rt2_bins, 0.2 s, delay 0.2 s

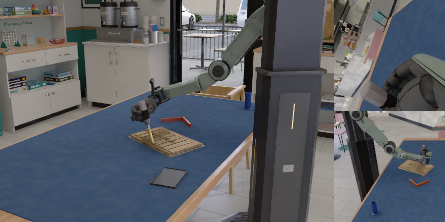R 62 589 157, -99 -12 3, -12 91 -39, 23, tips 14 36 148, 31 75 149, 10 79 150, -14 52 67. Base. Camera -1552 682 637, 95 -12 -28, -12 -99 -1

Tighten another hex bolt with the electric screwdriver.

0 130 122 135 147 116 127 238 130 128 128 128 128 128 128 128 128 128 128 128 128 128 128
